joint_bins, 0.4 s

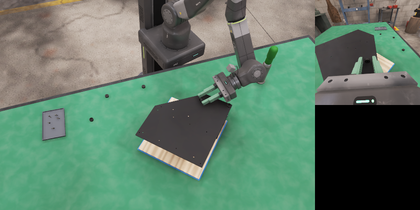R joints -6 48 97 -62 81 -33, 514 -181 142, -21 -90 -39, -98 22 1, 28. Torso joints 380. Camera 996 -699 1057, -49 31 -81, 53 85 0

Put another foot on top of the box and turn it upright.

131 116 127 141 113 113 66 128
